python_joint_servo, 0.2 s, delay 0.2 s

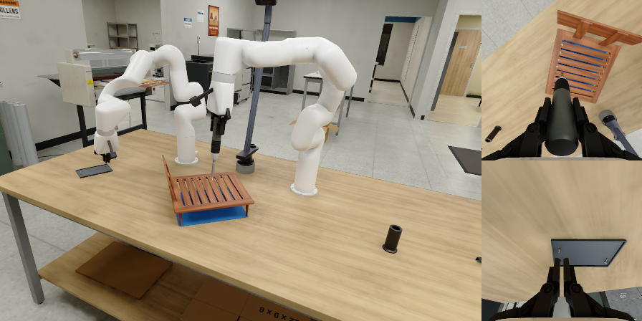R joints 69 -16 -98 141 -49 47 -57, 379 -569 80, -14 -27 -95, 90 -44 -1, 5. L joints -71 17 114 102 -16 80 12, 456 75 364, 7 -7 -100, -55 -84 2, 32. Camera 1315 540 646, -85 -37 -38, -42 91 5
right.servo_j([1.198, -0.283, -1.715, 2.462, -0.856, 0.824, -0.989])
right.gripper.move(0.005)
left.servo_j([-1.241, 0.302, 1.994, 1.776, -0.280, 1.402, 0.212])
left.gripper.move(0.032)

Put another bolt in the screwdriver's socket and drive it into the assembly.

right.servo_j([1.368, -0.337, -1.960, 2.451, -1.029, 0.833, -0.835])
right.gripper.move(0.008)
left.servo_j([-1.290, 0.313, 1.978, 1.908, -0.300, 1.349, 0.238])
left.gripper.move(0.000)
